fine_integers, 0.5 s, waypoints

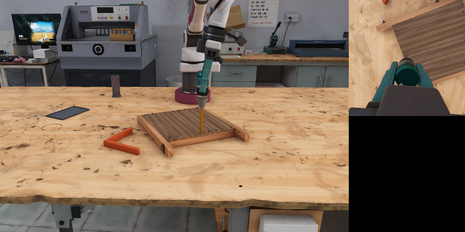R 495 18 183, 0 -20 -98, -100 0 0, 35. Camera 1349 -32 384, -94 -4 -33, -4 100 -1
49489,1783,18335,21200,-21161,2134,3530

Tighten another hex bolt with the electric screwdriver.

49216,-1478,18489,22327,-22351,172,2543
